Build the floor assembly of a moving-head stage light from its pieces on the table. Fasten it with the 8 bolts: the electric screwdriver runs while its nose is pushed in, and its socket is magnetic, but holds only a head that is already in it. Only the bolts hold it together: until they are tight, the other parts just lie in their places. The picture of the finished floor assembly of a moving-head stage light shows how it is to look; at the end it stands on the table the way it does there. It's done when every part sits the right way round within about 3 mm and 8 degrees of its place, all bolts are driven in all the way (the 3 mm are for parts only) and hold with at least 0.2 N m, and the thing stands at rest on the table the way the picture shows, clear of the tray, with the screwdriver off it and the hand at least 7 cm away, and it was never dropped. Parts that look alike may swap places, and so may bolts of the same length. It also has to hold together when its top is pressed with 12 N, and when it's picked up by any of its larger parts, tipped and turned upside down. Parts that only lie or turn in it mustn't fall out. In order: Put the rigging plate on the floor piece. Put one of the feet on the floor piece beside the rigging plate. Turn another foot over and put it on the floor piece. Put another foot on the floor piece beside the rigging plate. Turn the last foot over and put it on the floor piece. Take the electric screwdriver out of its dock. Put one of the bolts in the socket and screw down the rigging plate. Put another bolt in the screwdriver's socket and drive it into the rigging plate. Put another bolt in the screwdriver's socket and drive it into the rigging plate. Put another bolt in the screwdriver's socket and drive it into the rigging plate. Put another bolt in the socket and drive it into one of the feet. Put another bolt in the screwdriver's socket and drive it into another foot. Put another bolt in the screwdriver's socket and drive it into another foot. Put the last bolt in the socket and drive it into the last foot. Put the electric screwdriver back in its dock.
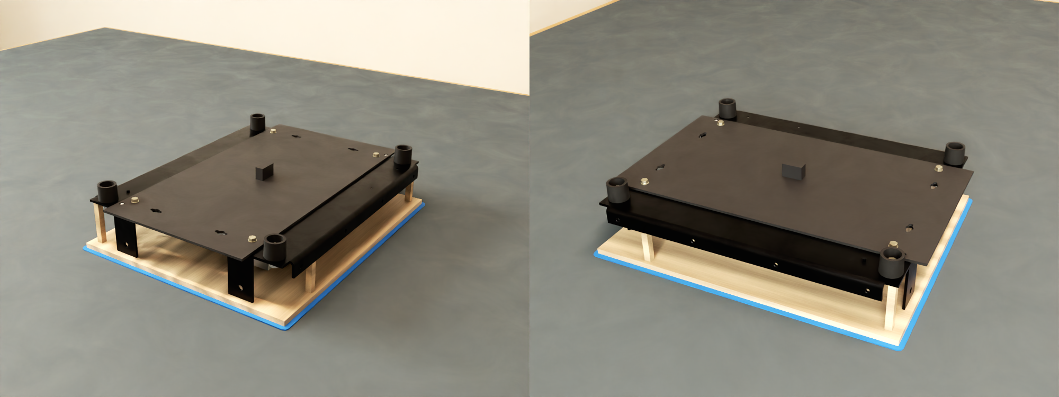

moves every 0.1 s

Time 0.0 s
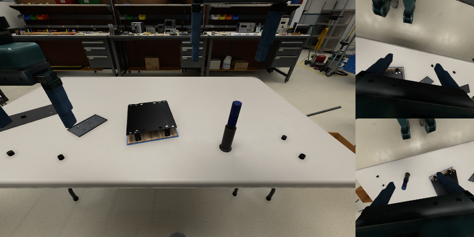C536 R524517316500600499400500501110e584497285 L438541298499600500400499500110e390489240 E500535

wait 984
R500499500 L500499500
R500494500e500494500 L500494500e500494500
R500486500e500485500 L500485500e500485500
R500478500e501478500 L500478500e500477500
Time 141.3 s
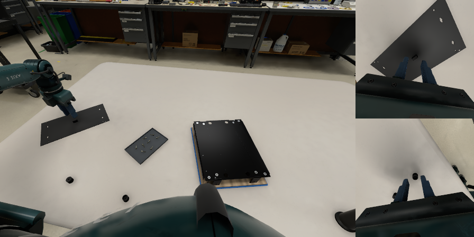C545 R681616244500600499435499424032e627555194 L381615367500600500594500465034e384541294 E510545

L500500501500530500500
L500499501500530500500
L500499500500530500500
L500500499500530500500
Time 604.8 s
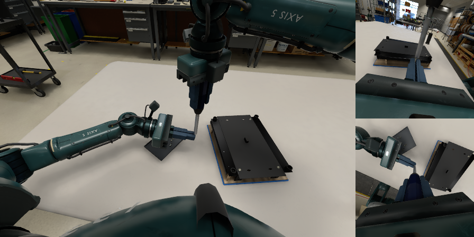C545 R513561325500600500579500561029e580517295 L513595325598515488487500401002e397581290 E510545

R500500500500470500500
R500500500500481500500
R500500500500499500500
R500500499500508500500
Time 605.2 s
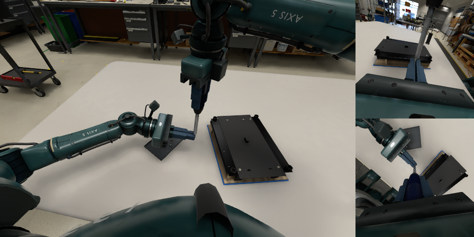C545 R513561326500600500561500579029e580518295 L513595325598515488488500401002e397581290 E510545

R500500499500506500500
hold
hold
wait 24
R500500501
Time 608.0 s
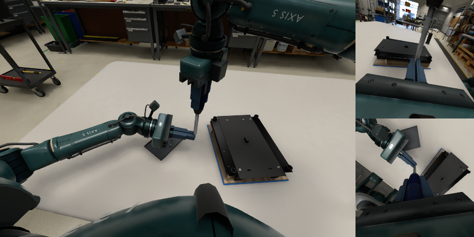C545 R513561325500600500565500576029e580518295 L513595325598515488487500401002e397581290 E510545

R500500502
hold
R499500500
hold
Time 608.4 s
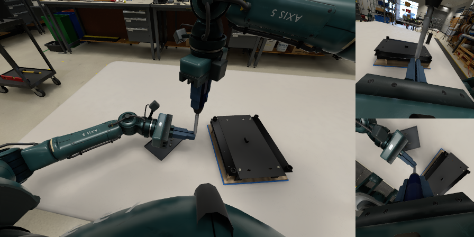C545 R513561326500600500565500576029e580518295 L513595325598515488488500401002e397581290 E510545

R500499499500497500500
R502500500500485500500
R502500501500473500500
R501501501500469500500
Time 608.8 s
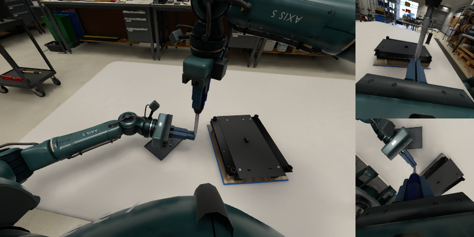C545 R513561326500600500547500588029e580519295 L514595325598515488487500401002e397581290 E510545

R499500501500469500500
R500499500500472500500
R500499499500482500500
R501499499500505500500
